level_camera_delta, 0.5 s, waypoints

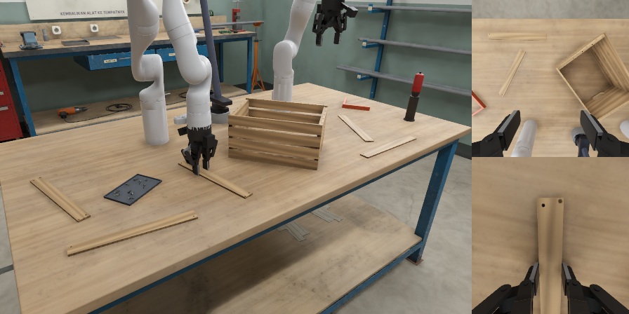R -112 509 971, -1 100 0, 69 0 72, 32. L 324 159 1244, 0 100 0, -82 0 -58, 85. Camera 534, 0 44 90, 100 0 0

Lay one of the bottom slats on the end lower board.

R499482500500500500468 L509507467
